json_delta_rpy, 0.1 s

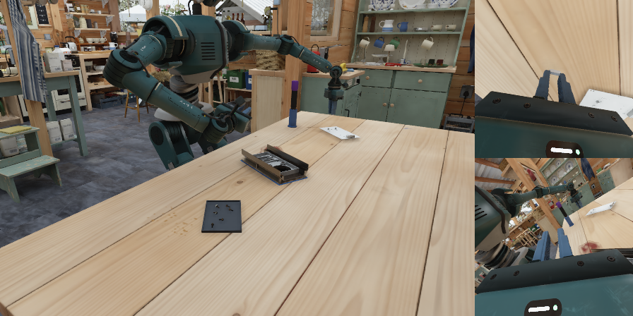R 360 -158 202, -14 98 10, 91 17 -37, 16. L 429 601 58, 0 0 -100, 79 -62 0, 17. Base. Camera 935 -1063 436, -52 77 -36, 83 56 0

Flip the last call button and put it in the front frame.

{"right": {"position": {"x": -2.6, "y": -8.5, "z": 2.9}, "rotation": {"roll": -6.0, "pitch": -3.2, "yaw": 2.3}}, "left": {"position": {"x": -0.2, "y": -13.2, "z": 6.7}, "rotation": {"roll": -0.3, "pitch": 0.4, "yaw": 0.0}, "grip": 0.00}}
